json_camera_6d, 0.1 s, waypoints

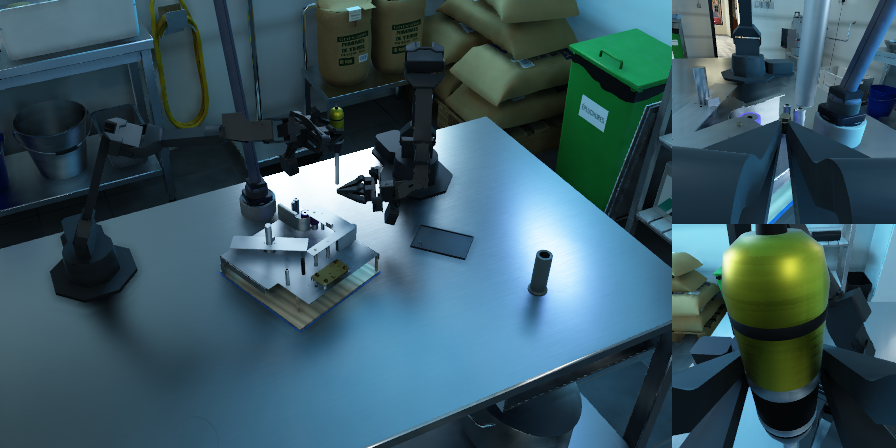R 7 -227 1854, 81 -8 59, 53 52 -67, 34. L 14 -82 1952, -99 10 10, 1 -63 78, 2. Camera 1308, -1 -78 -63
{"right": {"position": [0.007, -0.227, 1.854], "rotation": [0.255, -0.851, -0.459, 0.534, 0.520, -0.667], "gripper": 0.034}, "left": {"position": [0.014, -0.082, 1.952], "rotation": [-0.145, -0.772, -0.619, 0.015, -0.628, 0.778], "gripper": 0.002}}

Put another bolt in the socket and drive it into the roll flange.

{"right": {"position": [0.008, -0.227, 1.854], "rotation": [0.251, -0.852, -0.460, 0.536, 0.518, -0.667], "gripper": 0.029}, "left": {"position": [0.014, -0.086, 1.954], "rotation": [-0.148, -0.775, -0.615, 0.020, -0.624, 0.781], "gripper": 0.001}}
